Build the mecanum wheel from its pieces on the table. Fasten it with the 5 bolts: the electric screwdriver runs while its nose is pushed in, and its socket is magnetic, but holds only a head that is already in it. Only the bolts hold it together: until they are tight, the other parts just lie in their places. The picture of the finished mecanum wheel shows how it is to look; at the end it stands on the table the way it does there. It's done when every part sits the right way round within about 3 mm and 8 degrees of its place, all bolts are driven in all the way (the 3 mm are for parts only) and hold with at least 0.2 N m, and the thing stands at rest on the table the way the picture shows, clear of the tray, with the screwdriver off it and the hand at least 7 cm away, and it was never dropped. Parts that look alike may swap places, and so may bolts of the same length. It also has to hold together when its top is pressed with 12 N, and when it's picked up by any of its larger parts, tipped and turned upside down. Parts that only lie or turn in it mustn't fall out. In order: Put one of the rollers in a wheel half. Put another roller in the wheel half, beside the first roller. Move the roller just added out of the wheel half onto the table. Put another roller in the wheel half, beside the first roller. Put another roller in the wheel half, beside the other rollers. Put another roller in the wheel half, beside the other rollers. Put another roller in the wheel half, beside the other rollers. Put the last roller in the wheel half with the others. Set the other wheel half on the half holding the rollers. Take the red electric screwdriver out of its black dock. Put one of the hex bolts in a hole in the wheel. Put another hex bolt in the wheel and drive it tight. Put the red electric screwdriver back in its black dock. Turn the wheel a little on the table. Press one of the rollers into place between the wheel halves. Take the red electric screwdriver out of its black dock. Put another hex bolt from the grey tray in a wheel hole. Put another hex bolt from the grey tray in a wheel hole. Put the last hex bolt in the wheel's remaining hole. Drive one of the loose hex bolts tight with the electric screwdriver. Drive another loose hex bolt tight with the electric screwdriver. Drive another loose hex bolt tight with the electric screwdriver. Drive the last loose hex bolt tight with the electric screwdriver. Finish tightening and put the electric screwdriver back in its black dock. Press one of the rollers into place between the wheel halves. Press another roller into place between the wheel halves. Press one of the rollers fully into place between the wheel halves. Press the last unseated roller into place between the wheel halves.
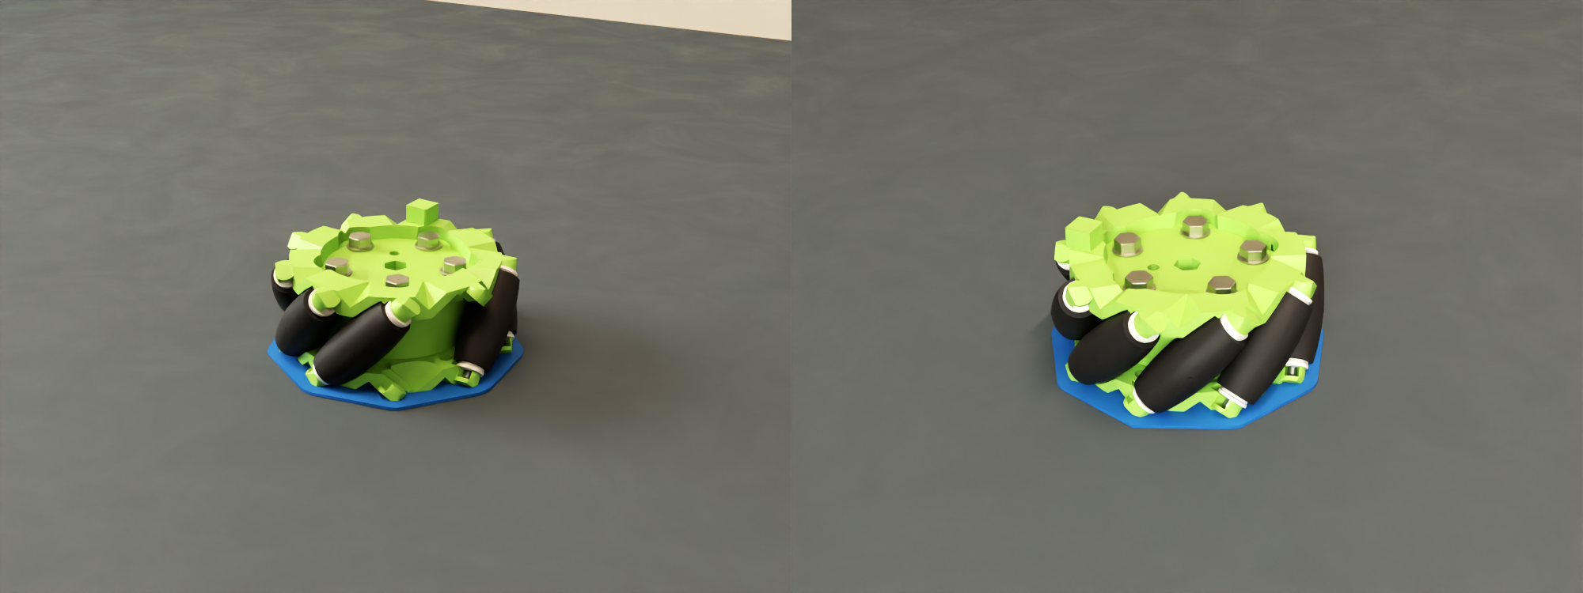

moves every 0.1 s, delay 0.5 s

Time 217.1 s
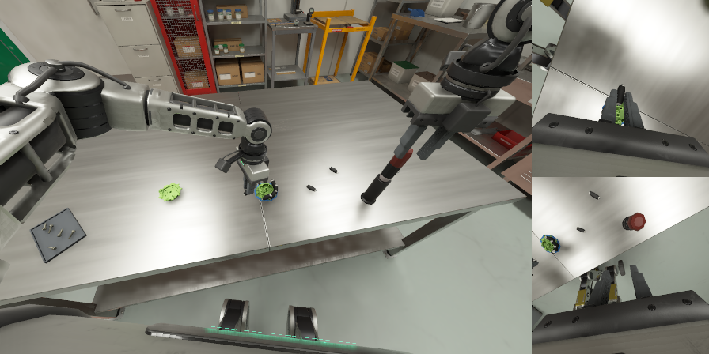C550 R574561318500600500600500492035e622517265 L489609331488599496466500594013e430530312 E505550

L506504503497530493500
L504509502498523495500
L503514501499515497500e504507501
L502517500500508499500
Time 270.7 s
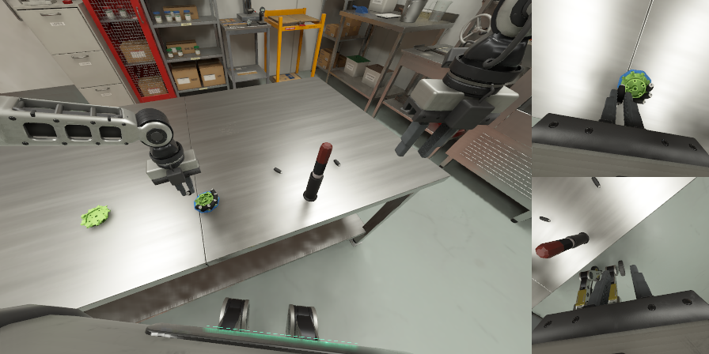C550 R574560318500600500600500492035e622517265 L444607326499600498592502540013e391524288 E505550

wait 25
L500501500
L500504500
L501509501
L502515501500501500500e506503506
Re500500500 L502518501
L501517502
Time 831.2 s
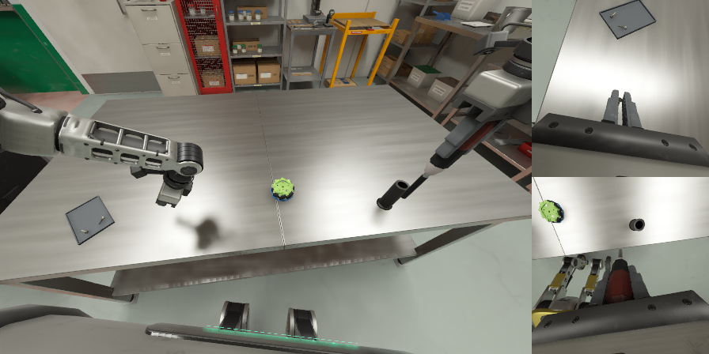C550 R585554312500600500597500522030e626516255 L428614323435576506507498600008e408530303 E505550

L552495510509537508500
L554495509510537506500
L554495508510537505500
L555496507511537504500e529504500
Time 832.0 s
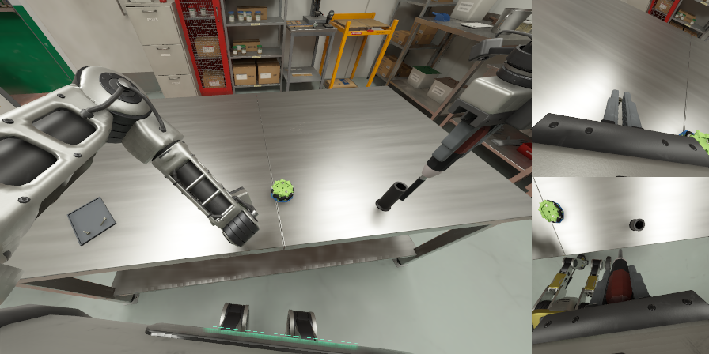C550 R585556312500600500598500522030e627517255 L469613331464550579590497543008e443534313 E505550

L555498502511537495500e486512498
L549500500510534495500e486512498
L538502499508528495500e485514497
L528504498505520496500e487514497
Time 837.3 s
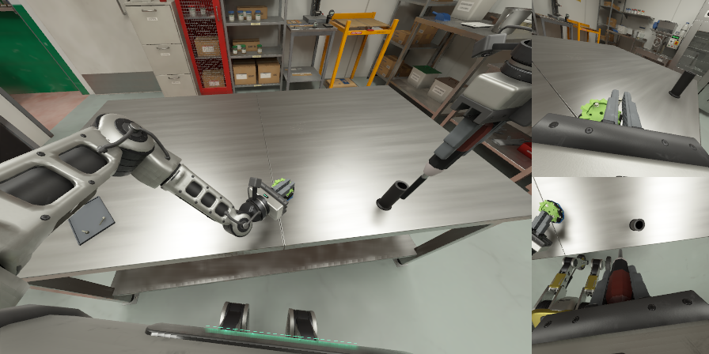C550 R585555312500600500598500522030e626517255 L521613343570513570571497430008e437550309 E505550

hold
hold
hold
hold
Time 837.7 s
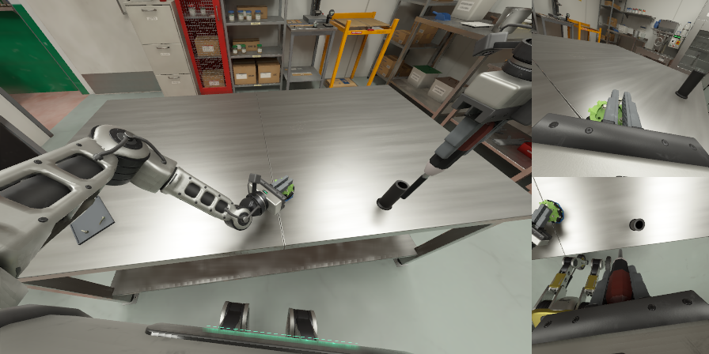C550 R585555312500600500597500522030e626517255 L521615345570513571571497430008e435553308 E505550

hold
hold
hold
L500500501e497502498
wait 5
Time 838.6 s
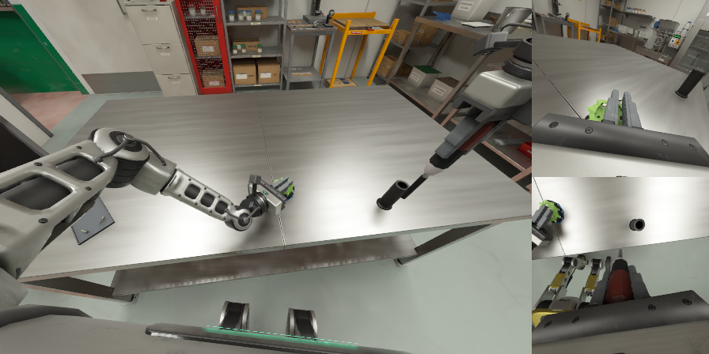C550 R585555312500600500597500522030e626516255 L521615345570513570571497430008e434555308 E505550

hold
hold
hold
hold
L501500500e497504498
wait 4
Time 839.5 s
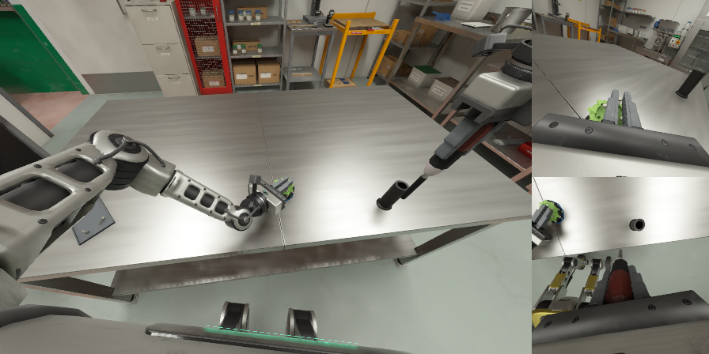C550 R585555312500600500598500522030e626517255 L521616345570513570571497430008e433556307 E505550

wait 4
Le498502498
L500501500
L500502500e496506497
L501503500
L500503500e495507496
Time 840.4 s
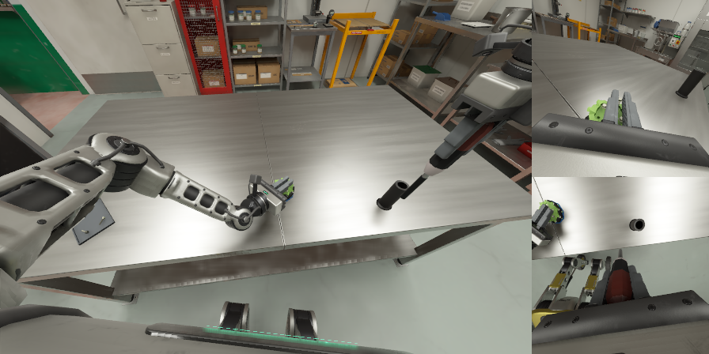C550 R585555312500600500597500522030e626517255 L521616345570513571571497430008e433556307 E505550

hold
hold
L500500500
hold
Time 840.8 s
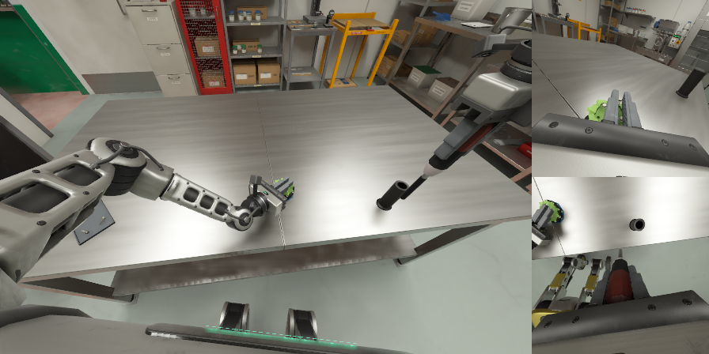C550 R585555312500600500598500522030e626516255 L521616345570513571571497430008e432558306 E505550

hold
hold
hold
hold
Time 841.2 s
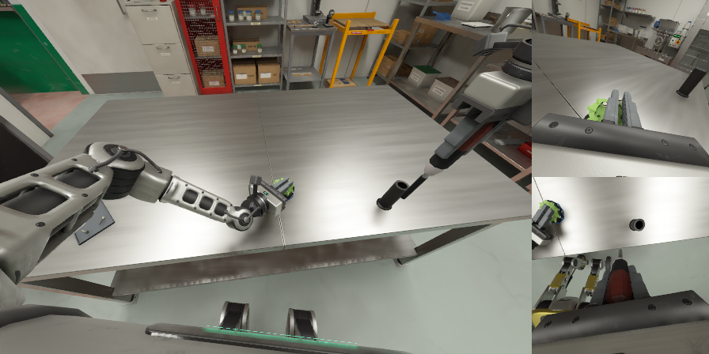C550 R585555312500600500597500522030e626517255 L521617346570513571571497430008e431560305 E505550

hold
L500502500e497505497
L500503500
L500503500e497508495
L501502501
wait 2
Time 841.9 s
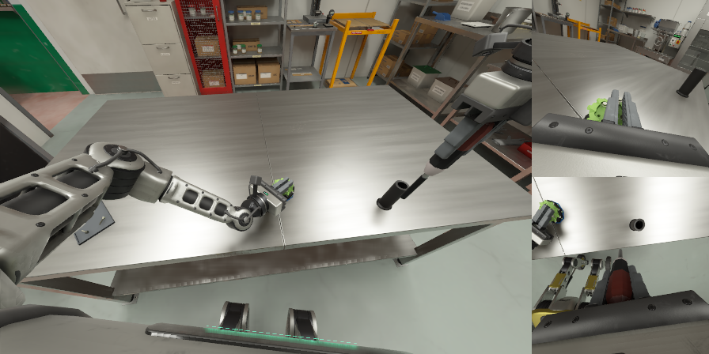C550 R585555312500600500597500522030e626517255 L521617345570513571571497430008e431560305 E505550

hold
hold
hold
hold
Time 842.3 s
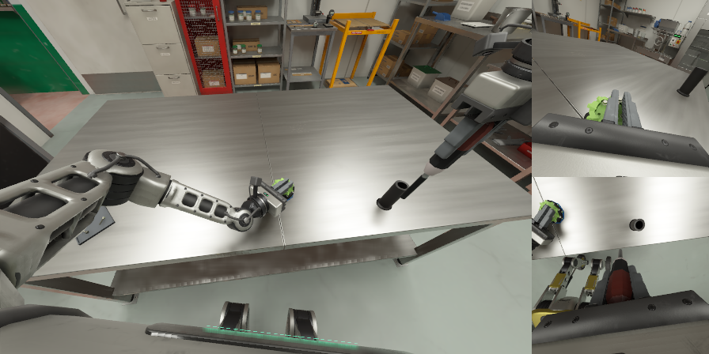C550 R585555312500600500597500522030e626517255 L521618346570513570571496430008e430563303 E505550

hold
L500500501501500500514
L500500501501500500507
L501499500500500500500
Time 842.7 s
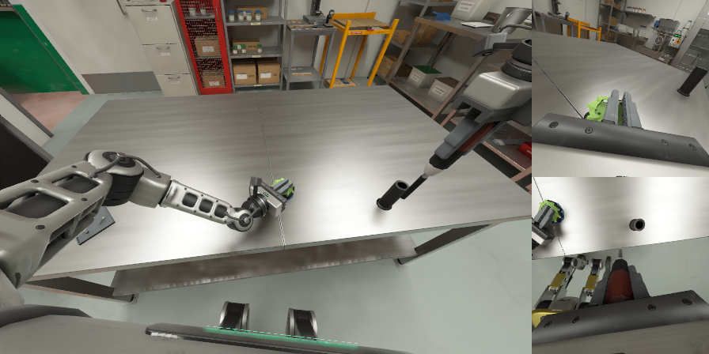C550 R585555312500600500597500522030e626517255 L521618346570513570571497430008e430563303 E505550

hold
L500500500
hold
hold
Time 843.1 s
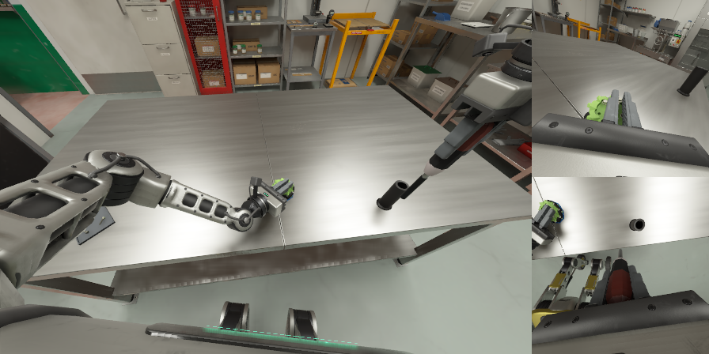C550 R585555312500600500598500522030e626517255 L521618346570513570571497430010e430563303 E505550

hold
hold
hold
hold
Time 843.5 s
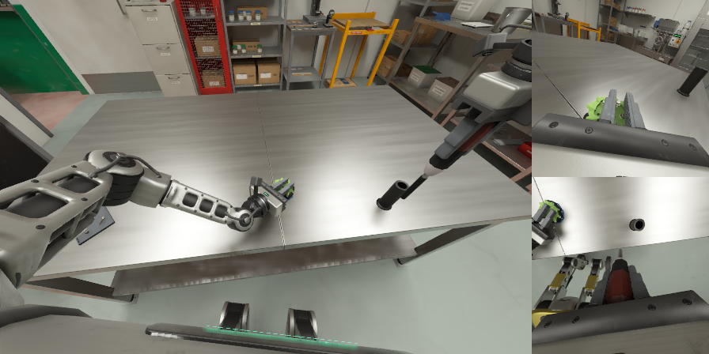C550 R585555312500600500598500522030e626517255 L522618346570513570571497430015e430563303 E505550

hold
hold
hold
hold
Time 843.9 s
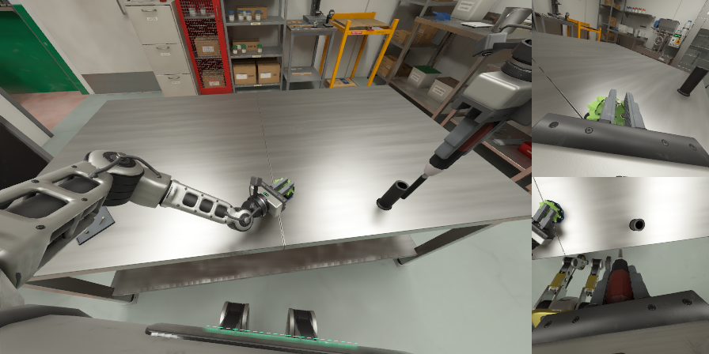C550 R585555312500600500598500522030e626517255 L522618346570513570571497430015e430563303 E505550

hold
hold
hold
hold
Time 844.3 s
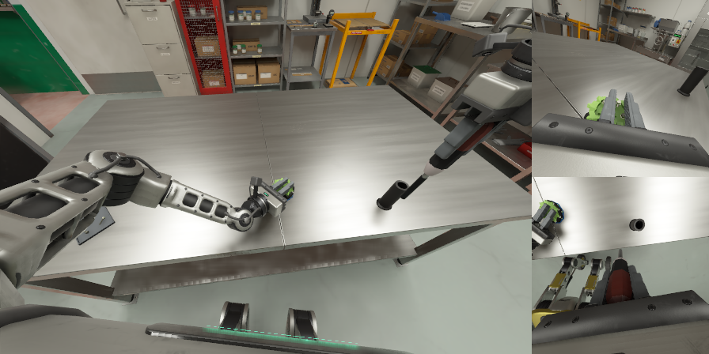C550 R585555312500600500598500522030e626517255 L522618346570513570571497430015e430563303 E505550

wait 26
L500498500
L499495500
L497491499
L495487498499501501500
L488485496498503503500
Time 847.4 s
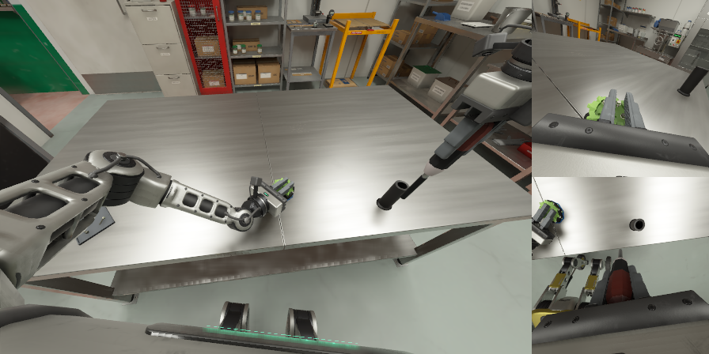C550 R585555312500600500597500522030e626517255 L522618346570513570571497430015e430563303 E505550

L478486493496505505500
L467490490494506506500e460476493
L458493488493508508500e451475485
L453495486492510510500e448475478
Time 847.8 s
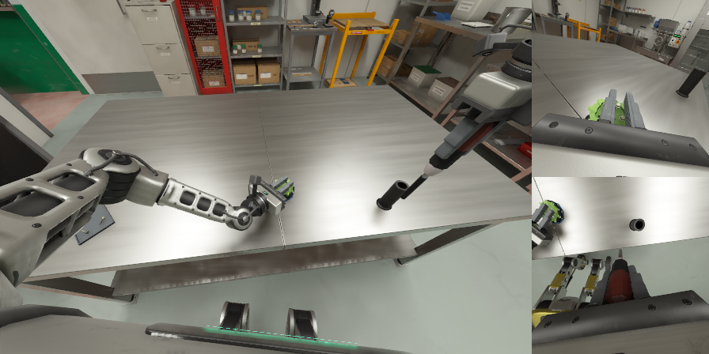C550 R585555312500600500597500522030e626517255 L520615345570514570571497430015e427560303 E505550

L452495486492510511500
L452494487493510510504
L452495487493511510500
L455496488494510510497
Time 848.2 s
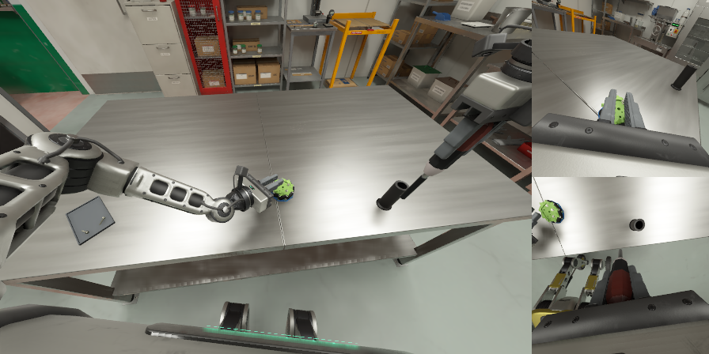C550 R585555312500600500597500522030e626517255 L510611342573524564566497425015e416553303 E505550

L461498490495508510500
L463500490495507510500
L460499489496508510500
L455496488496510510500
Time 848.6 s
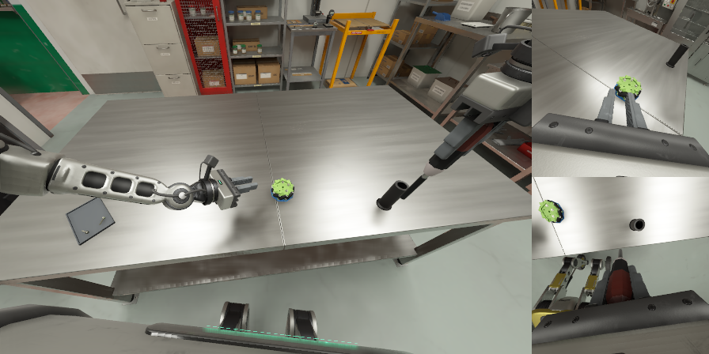C550 R585555312500600500597500522030e626517255 L489608336577542549555497416019e396541292 E505550

L452495488495510511500
L451496488495510512504
L451498488496510513500
L450501488497510513500
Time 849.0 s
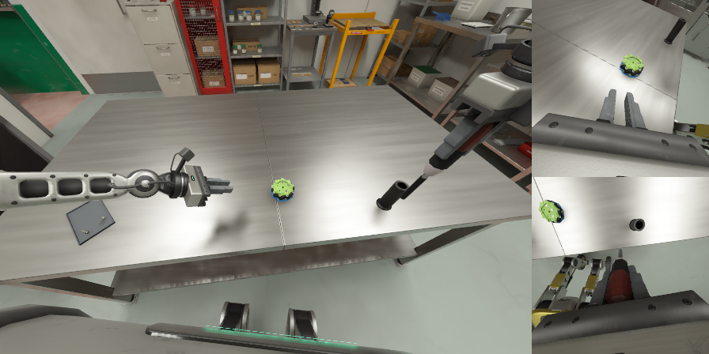C550 R585555312500600500597500522030e626517255 L472607331574556536545498411016e382541275 E505550

L449505488497510513500
L449508489497509513500
L449510489497509513500
L449511489498510513500
